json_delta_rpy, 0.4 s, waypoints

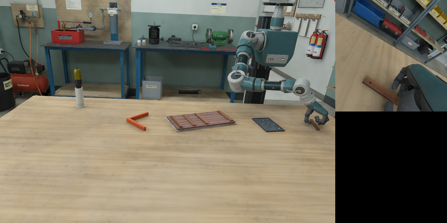R 538 83 1, 1 2 -100, 27 96 2, 14, tips 17 26 106, 17 67 108, 7 44 74, -9 40 66, -21 39 60. Base. Camera 1683 -706 527, -92 3 -38, 2 100 4

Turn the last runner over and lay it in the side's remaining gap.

{"arm": {"position": {"x": -0.3, "y": -0.7, "z": -8.3}, "thumb": {"thumb_x": -0.1, "thumb_y": -0.2, "thumb_z": 0.0}, "index": {"index_x": 0.0, "index_y": -0.4, "index_z": 0.0}, "middle": {"middle_x": 0.0, "middle_y": 0.0, "middle_z": 0.1}, "ring": {"ring_x": 0.0, "ring_y": -0.1, "ring_z": 0.0}, "little": {"little_x": 0.2, "little_y": 0.0, "little_z": 0.1}}, "base": {"forward": 0.0, "left": 0.1, "turn_left": 0.0}}
